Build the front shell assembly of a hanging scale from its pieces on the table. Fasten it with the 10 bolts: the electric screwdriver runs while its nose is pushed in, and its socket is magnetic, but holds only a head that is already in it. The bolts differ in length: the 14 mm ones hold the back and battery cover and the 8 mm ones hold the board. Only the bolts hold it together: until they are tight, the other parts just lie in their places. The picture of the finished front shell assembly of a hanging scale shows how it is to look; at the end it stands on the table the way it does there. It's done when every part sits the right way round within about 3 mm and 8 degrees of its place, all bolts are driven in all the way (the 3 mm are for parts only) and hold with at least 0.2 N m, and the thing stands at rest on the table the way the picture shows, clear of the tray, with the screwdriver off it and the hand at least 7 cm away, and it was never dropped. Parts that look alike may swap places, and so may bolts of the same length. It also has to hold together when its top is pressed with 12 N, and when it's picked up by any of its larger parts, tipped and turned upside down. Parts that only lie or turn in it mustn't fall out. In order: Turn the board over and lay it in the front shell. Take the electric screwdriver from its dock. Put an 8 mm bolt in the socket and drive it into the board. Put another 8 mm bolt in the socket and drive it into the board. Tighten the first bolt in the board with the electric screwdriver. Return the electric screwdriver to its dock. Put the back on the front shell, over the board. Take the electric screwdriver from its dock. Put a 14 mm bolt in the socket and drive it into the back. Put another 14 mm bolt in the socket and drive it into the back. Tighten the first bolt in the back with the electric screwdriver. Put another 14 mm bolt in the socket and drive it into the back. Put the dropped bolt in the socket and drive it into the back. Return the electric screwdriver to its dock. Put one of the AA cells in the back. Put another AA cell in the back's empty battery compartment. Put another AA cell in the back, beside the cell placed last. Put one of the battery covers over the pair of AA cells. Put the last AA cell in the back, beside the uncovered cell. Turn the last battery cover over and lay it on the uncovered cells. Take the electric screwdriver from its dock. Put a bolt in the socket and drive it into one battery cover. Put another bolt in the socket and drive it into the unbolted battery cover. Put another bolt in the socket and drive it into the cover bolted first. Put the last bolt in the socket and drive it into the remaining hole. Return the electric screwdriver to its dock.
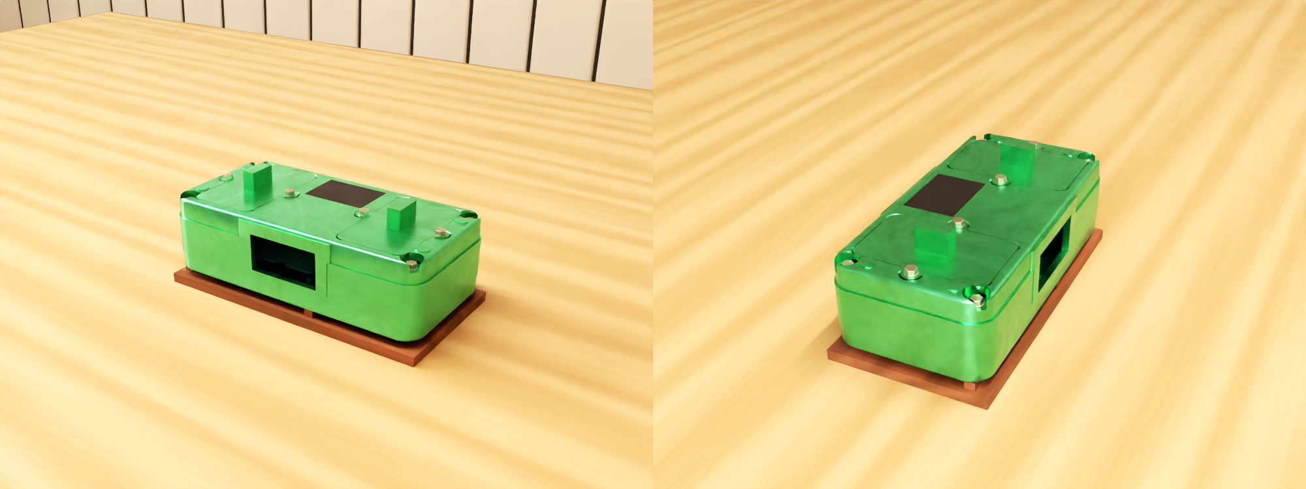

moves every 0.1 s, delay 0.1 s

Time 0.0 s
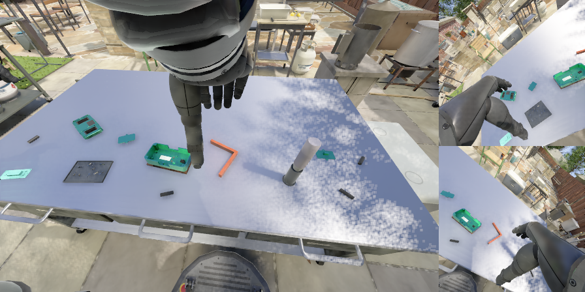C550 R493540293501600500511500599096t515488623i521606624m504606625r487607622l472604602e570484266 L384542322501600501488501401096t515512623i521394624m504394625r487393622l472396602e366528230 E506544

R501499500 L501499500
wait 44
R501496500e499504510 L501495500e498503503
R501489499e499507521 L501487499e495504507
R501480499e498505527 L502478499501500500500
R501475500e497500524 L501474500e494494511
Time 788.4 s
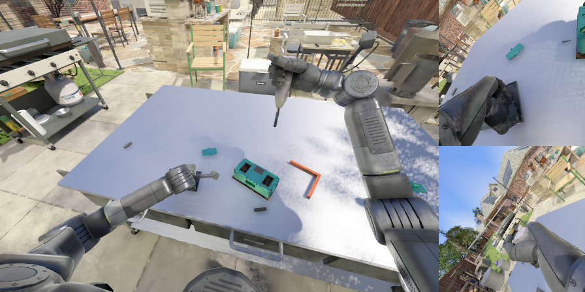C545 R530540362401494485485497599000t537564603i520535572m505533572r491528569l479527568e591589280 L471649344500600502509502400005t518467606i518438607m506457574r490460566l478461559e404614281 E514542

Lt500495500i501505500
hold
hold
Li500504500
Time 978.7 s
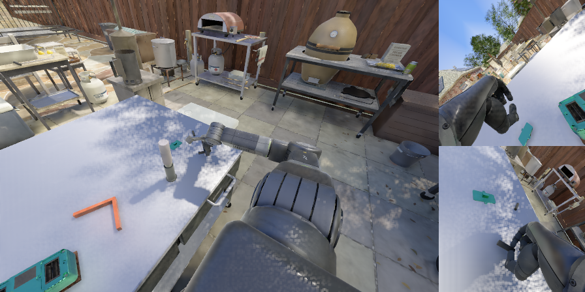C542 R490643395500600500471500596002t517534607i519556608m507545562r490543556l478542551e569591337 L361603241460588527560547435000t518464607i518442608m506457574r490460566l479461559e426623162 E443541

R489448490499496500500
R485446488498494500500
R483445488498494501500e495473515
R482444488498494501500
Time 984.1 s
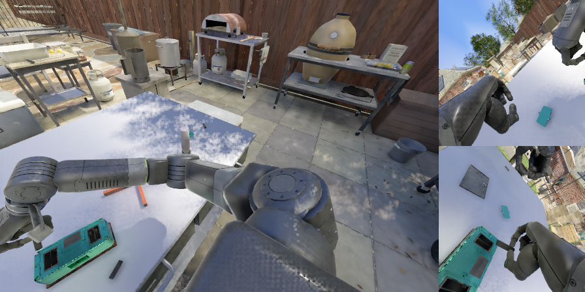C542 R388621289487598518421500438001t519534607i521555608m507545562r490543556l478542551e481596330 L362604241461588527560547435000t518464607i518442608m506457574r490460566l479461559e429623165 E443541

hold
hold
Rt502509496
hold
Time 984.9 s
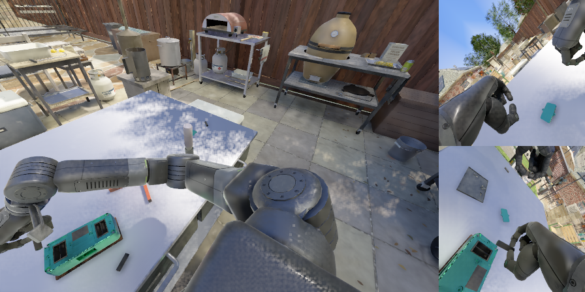C542 R387621289486598517421500438001t519534607i521555608m507545562r490543556l478542551e479596327 L362603241461588527560547435000t518464607i518442608m506457574r490460566l479461559e427623162 E443541

hold
hold
hold
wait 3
R502500500t503509495
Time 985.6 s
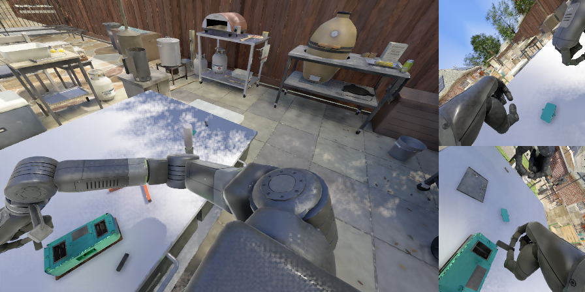C542 R387621289486598517421500438001t519534607i521555608m507545562r490543556l478542551e478596327 L362603241461588527560547435000t518464607i518442608m506457574r490460566l479461559e427623162 E443541

R502504500
R502510499
R502516499500499500500
R502519498
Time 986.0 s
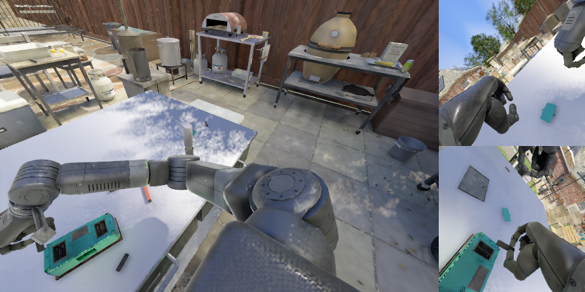C542 R387624288486598517421500438001t520534606i521555608m507545562r490543556l478542551e479597326 L362603241461588527560547435000t518464607i518442608m506457574r490460566l479461559e427623162 E443541

R502516499500499500500t501509496
R502509500
Ri500490493
hold
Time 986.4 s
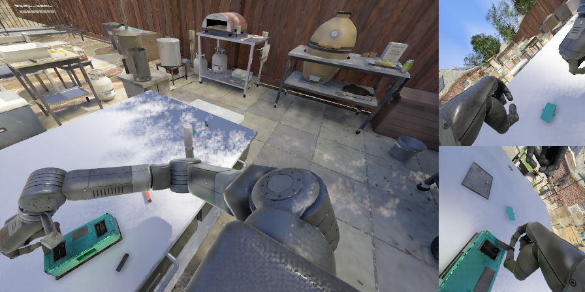C542 R388630288486598517422500437001t520534606i521555608m507545562r490543556l478542551e480600326 L362603241461588527560547435000t518464607i518442608m506457574r490460566l479461559e427623162 E443541

hold
Ri501491494
hold
R501499500
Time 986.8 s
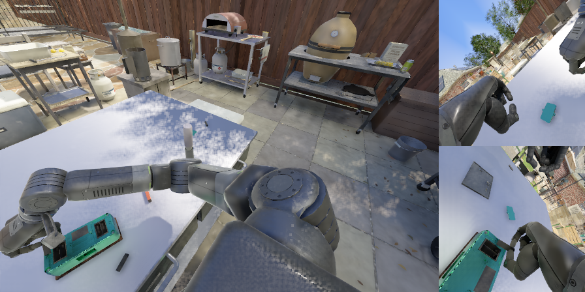C542 R388630288486598517422500437001t520534606i520555608m507545562r490543556l478542551e481600326 L362603241461588527560547435000t518464607i518442608m506457574r490460566l479461559e427623162 E443541

E505500
E523501
E553503
E588506
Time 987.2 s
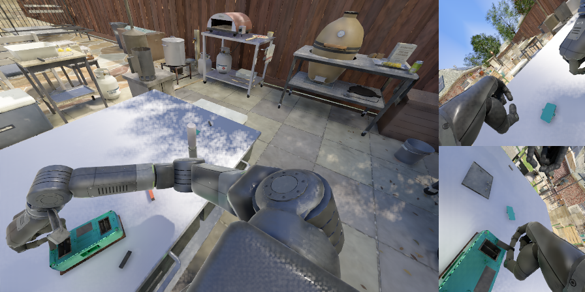C543 R390630293487598518419500441001t520534606i521555608m507545562r490543556l478542551e485600326 L362603247462588529557547433000t518464607i518442608m506457574r490460566l479461559e424623165 E445541

E618508
E639510
E648510
E642510
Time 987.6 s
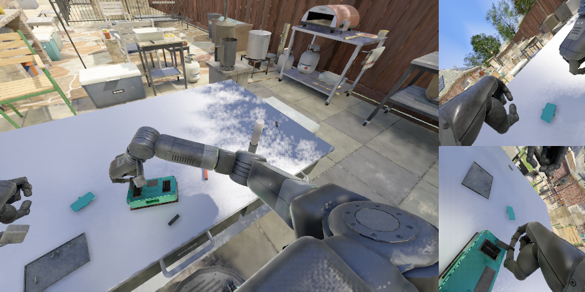C546 R433628337497598522401500486001t520534606i521555608m507545562r490543556l478542551e532599322 L387602310480588543519547414000t518464607i518442608m506457574r490460566l479461559e403622209 E473543

E623508
E594506
E557504
hold
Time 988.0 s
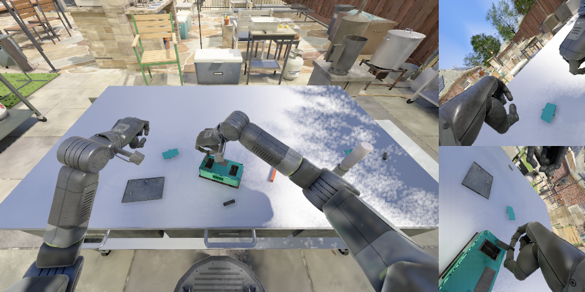C548 R494628356508598520407500536001t520534606i521555608m507545562r490543556l478542551e573598294 L440601354503588548475547415000t518464607i518442608m506457574r490460566l479461559e405621258 E502544

hold
hold
hold
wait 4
Ri500490493
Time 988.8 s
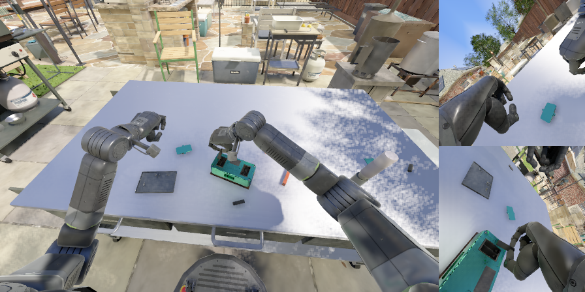C548 R501627356509598520409500541001t520534606i521555608m507545562r490543556l478542551e577598290 L448601358506588547469547417000t518464607i518442608m506457574r490460566l479461559e407621264 E506545

hold
Ri501491494
hold
hold
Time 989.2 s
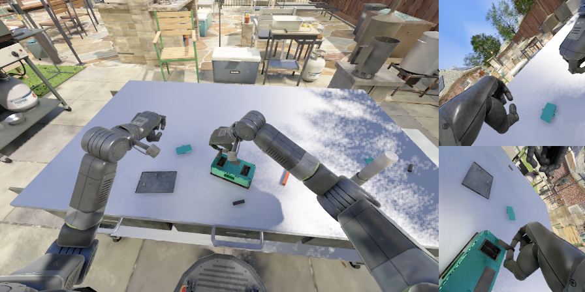C548 R501627356509598520409500541001t520534607i519555608m507545562r490543556l478542551e577598290 L448601358506588547469547417000t518464607i518442608m506457574r490460566l479461559e407621264 E506545

Ri500490493
hold
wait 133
Rt502509496
hold
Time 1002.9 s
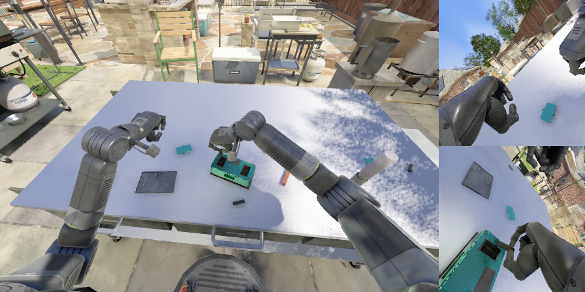C548 R501627356509598520409500541001t520534607i521555608m507545562r490543556l478542551e577598290 L448601358506588547469547417000t518464607i518442608m506457574r490460566l479461559e407621264 E506545

hold
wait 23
R501499498
R501502497499501501500
R501505495498502502500
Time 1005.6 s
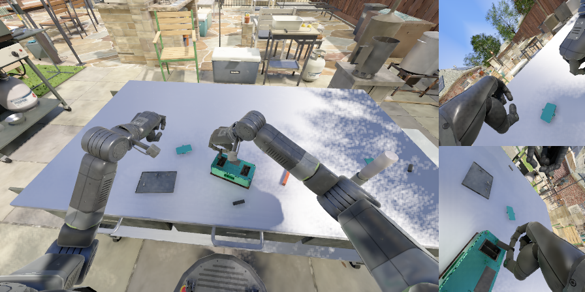C548 R502628356509598520409500541001t520534607i521555608m507545562r490543556l478542551e577598290 L448601358506588547469547417000t518464607i518442608m506457574r490460566l479461559e407621264 E506545

R501508492497504503500
R502510491496504503500
R502511493497503502500
R501510496
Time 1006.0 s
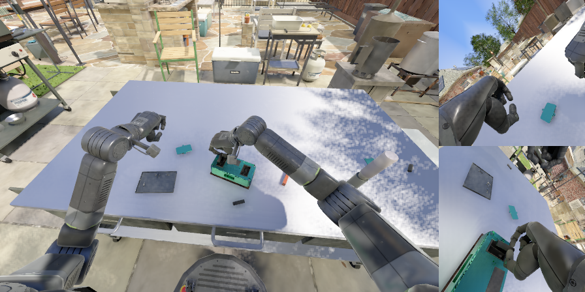C548 R502631353507599516411499545001t520534607i521555608m507545562r490543556l478542551e578600288 L448601358506588547469547417000t518464607i518442608m506457574r490460566l479461559e407621264 E506545

R500506497
R499503497
R499501496499500501500
R499501496498500501500
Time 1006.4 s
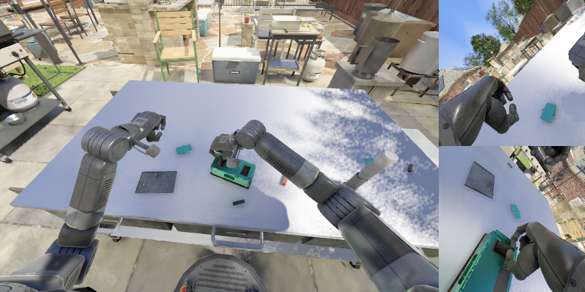C548 R501634352506599514411499546001t520534607i521555608m507545562r490543556l478542551e578602286 L448601358506588547469547417000t518464607i518442608m506457574r490460566l479461559e407621264 E506545

R500501498495500502500
R500501499493500503500
R500501499493500504500
R500502499495500503500
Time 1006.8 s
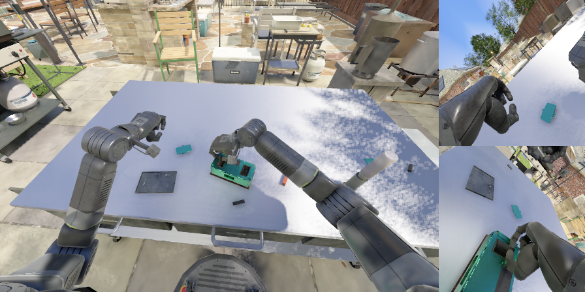C548 R501635351503600507411499546001t520534607i521555608m507545562r490543556l478542551e577602287 L448601358506588547469547417000t518464607i518442608m506457574r490460566l479461559e407621264 E506545

hold
hold
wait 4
Rt501506497i499492495
R500500498t500502499i499498499
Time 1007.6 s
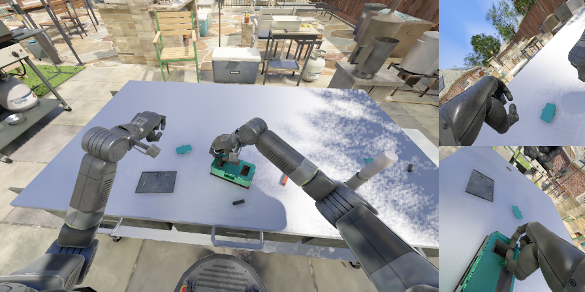C548 R501635352500600504411499547001t520534607i521555608m507545562r490543556l478542551e576602287 L448601358506588547469547417000t518464607i518442608m506457574r490460566l479461559e407621264 E506545

R501499499t500499500i500501500
Rt501499500i502501500
R500499499t501498500i501502500
Rt501497500i501503500
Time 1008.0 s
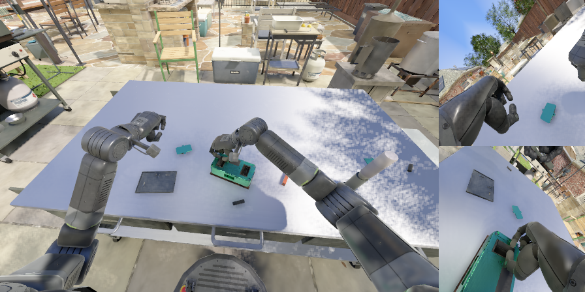C548 R501635351501600504411499546003t520533607i520556607m507545562r490543556l478542551e576602287 L448601358506588547469547417000t518464607i518442608m506457574r490460566l479461559e407621264 E506545

Rt501495501i501506501
R500499499500500500500t500497500i501506501
Rt500500499i501507501
Rt500502499
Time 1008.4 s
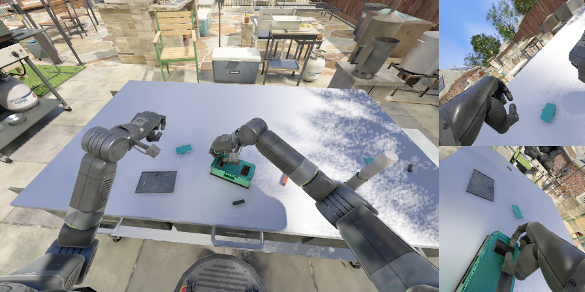C548 R501635351501600504411499546008t520528607i521557606m507545562r490543556l478542551e576602287 L448601358506588547469547417000t518464607i518442608m506457574r490460566l479461559e407621264 E506545

Ri501506502
R499497500
R499492499i500505503
R500485499
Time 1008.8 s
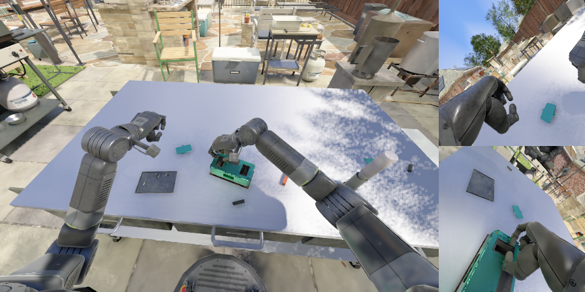C548 R501635351501600503411499546008t520530606i522560606m507545562r490543556l478542551e576602287 L448601358506588547469547417000t518464607i518442608m506457574r490460566l479461559e407621264 E506545

R501477499t499500500i498502500m500499503r500498502l500499502
R502473500t498501500i497499499m500499506r500497504l500499503
R502476500r500498507l501497504
R501485499t498501500i498499500m500500506l501499505
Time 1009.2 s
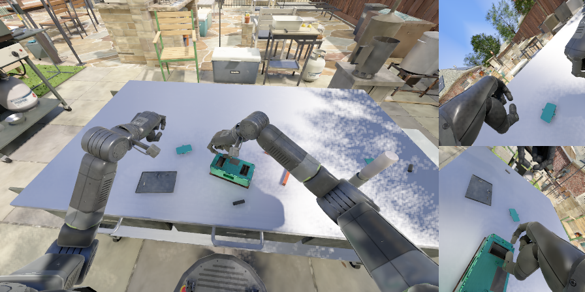C548 R501627351501600504411499546009t519530606i520564608m507544565r490541558l478541553e577599289 L448601358506588547469547417000t518464607i518442608m506457574r490460566l479461559e407621264 E506545

R501492499m500500506r500499503
Rr500500502l500500503
Rr500500502
Rm500500501r500500502l500500502
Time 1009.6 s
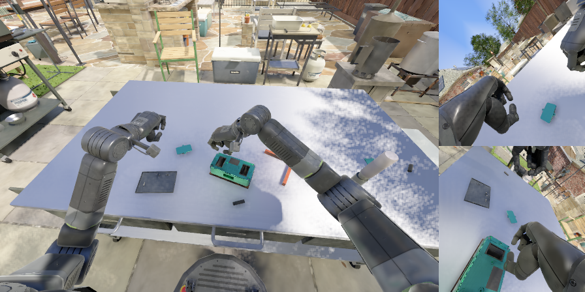C548 R501624351501600504411499546007t518531606i518564608m507544573r490540564l479539558e577597290 L448601358506588547469547417000t518464607i518442608m506457574r490460566l479461559e407621264 E506545

Rr500500502
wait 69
Lt500503500i500497500
R505497498501501500500 L502499498t500508500i499492500
R510494497502503501500 L503501497499499500500t499510500i498491500
R520488496503507502500 L505503495497497500500i499493500
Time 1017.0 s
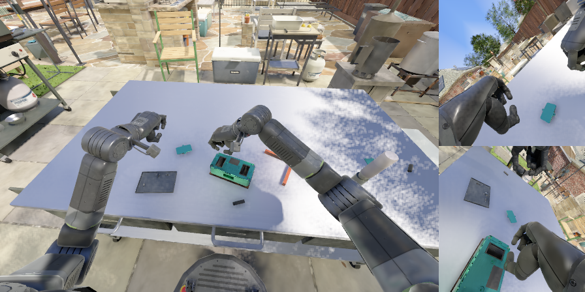C548 R502623351501600504412499547007t518531606i518564608m507544574r490540566l479539560e578597290 L448601358506588547470547417008t518469607i518436608m506457575r490460566l479461559e407621264 E506545

R530483495505511503500 L506505494496496499500
R540478494506514503500 L508508492495494499500t500501500
R546476492507516504500 L511512490494493499500
R548475491508517504500 L513515488492491499500
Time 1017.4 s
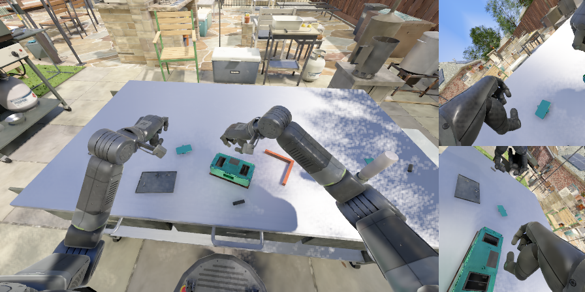C548 R514616349498599511421492560007t518531606i518564608m507544574r490540566l479539560e588599284 L450604355504591542476542412016t517475607i517431608m506457575r490460566l479461559e410622264 E506545

R549475491508517504500 L514517487490490499500
R547475493508516503500 L515518485489488499500
R547474494507517503500 L516520484489488498500
R546474494507517504500 L516521485489487498500
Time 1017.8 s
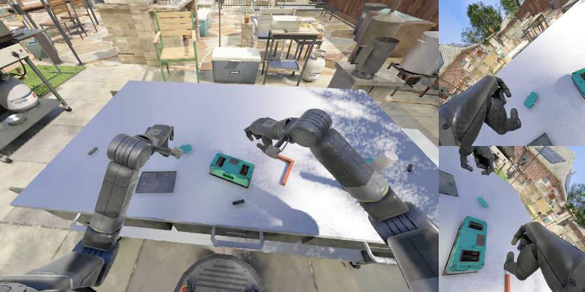C548 R531608347497597522435481574007t518531606i518564608m507544574r490540566l479539560e602599274 L455611351501595532488532406016t517475606i517431608m506457575r490460566l479461559e418625264 E506545

R546474493508517504500 L516521486488487498500
R547475493508517503500 L515520486488488499500
R547476493508517503500 L513519486489489499500
R547475493508517504500 L511517488491490499500e512502501
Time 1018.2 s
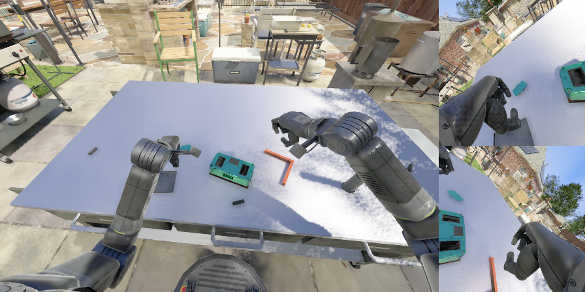C548 R552597345499594534459468585007t518531606i518564608m507544574r490540566l479539560e612597263 L461621344499599514508514401016t517475606i517431608m506457575r490460566l479461559e427628265 E506545

R545475493508517504500 L510515489492491499500e502499503
R541478494507515503500 L507512491494493499500
R535481495506513502500 L505509493495495499500
R526486496504510501500 L504507495496497499500e502500502
